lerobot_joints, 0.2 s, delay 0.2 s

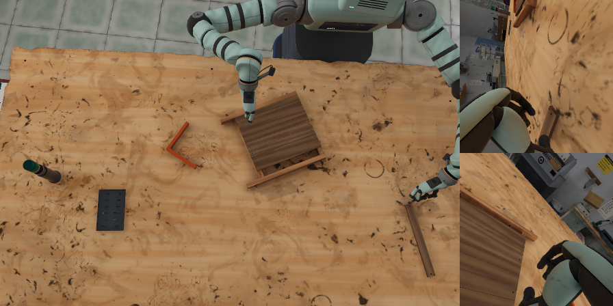R joints 36 88 14 125 110 -106 76, 507 -343 141, -1 0 -100, 100 0 -1, 20, tips 13 17 91, 14 62 91, 6 37 62. L joints 82 57 -38 62 109 -68 -55, 772 279 48, 51 13 -85, -25 97 0, 22, tips 14 -15 91, 14 -63 91, 5 -36 63. Torso joints 80. Base. Camera 1000 -395 1466, -25 -1 -97, -5 100 1
{"right_j1.pos": 35.5, "right_j2.pos": 87.7, "right_j3.pos": 14.2, "right_j4.pos": 125.4, "right_j5.pos": 110.3, "right_j6.pos": -105.6, "right_j7.pos": 76.4, "right_grip.pos": 25, "right_thumb_x.pos": 13.4, "right_thumb_y.pos": 16.9, "right_thumb_z.pos": 90.7, "right_index_x.pos": 13.8, "right_index_y.pos": 62.5, "right_index_z.pos": 91.3, "right_middle_x.pos": 5.5, "right_middle_y.pos": 36.6, "right_middle_z.pos": 62.0, "left_j1.pos": 81.8, "left_j2.pos": 56.8, "left_j3.pos": -37.6, "left_j4.pos": 62.0, "left_j5.pos": 108.7, "left_j6.pos": -68.0, "left_j7.pos": -54.8, "left_grip.pos": 27, "left_thumb_x.pos": 13.8, "left_thumb_y.pos": -15.4, "left_thumb_z.pos": 90.7, "left_index_x.pos": 13.7, "left_index_y.pos": -63.4, "left_index_z.pos": 91.3, "left_middle_x.pos": 5.4, "left_middle_y.pos": -36.4, "left_middle_z.pos": 62.6, "t1.pos": 79.5, "forward.pos": 0.0, "left.pos": 0.0, "turn_left.pos": 0.0}

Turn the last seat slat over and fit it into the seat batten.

{"right_j1.pos": 35.5, "right_j2.pos": 87.6, "right_j3.pos": 14.2, "right_j4.pos": 125.4, "right_j5.pos": 110.2, "right_j6.pos": -105.6, "right_j7.pos": 76.3, "right_grip.pos": 25, "right_thumb_x.pos": 13.4, "right_thumb_y.pos": 16.8, "right_thumb_z.pos": 90.7, "right_index_x.pos": 13.8, "right_index_y.pos": 62.5, "right_index_z.pos": 91.3, "right_middle_x.pos": 5.5, "right_middle_y.pos": 36.7, "right_middle_z.pos": 61.5, "left_j1.pos": 84.3, "left_j2.pos": 51.4, "left_j3.pos": -38.0, "left_j4.pos": 53.7, "left_j5.pos": 107.6, "left_j6.pos": -67.6, "left_j7.pos": -59.5, "left_grip.pos": 27, "left_thumb_x.pos": 13.7, "left_thumb_y.pos": -15.5, "left_thumb_z.pos": 90.2, "left_index_x.pos": 13.7, "left_index_y.pos": -63.2, "left_index_z.pos": 91.9, "left_middle_x.pos": 5.4, "left_middle_y.pos": -36.4, "left_middle_z.pos": 62.7, "t1.pos": 79.5, "forward.pos": 0.0, "left.pos": 0.0, "turn_left.pos": 0.0}
